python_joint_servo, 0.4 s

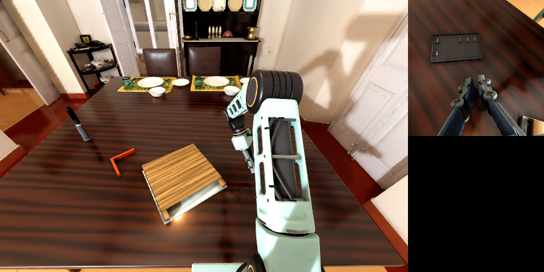R joints 3 48 5 87 -27 75 -49, 472 -104 82, -43 -39 -82, -85 48 22, 10. Torso joints 304. Base. Camera 4 134 688, 75 -1 -66, -1 -100 0
arm.servo_j([0.053, 0.841, 0.093, 1.519, -0.475, 1.314, -0.850])
arm.gripper.move(0.010)
torso.move(0.304)
base.move(0.000, 0.000, 0.000)

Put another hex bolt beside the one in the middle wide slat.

arm.servo_j([-0.054, 1.029, -0.098, 1.453, -0.629, 1.420, -0.594])
